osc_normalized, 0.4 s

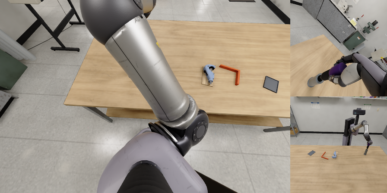R 493 -248 227, -7 7 -99, 71 70 0, 26, tips 13 18 105, 21 56 105, 6 58 105, -8 36 47. Base. Head -40 64. Camera 99 -41 560, 34 -28 -90, -64 -77 0

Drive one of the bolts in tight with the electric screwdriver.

[0.004, -0.003, 0.224, 0.000, 0.000, 0.000, 0.71, 0.000, 0.000, 0.000, 0.000, 0.000, 0.000, 0.001, 0.006, 0.006, 0.000, 0.000, 0.000, 0.000, 0.000, 0.000, 0.000, 0.000]
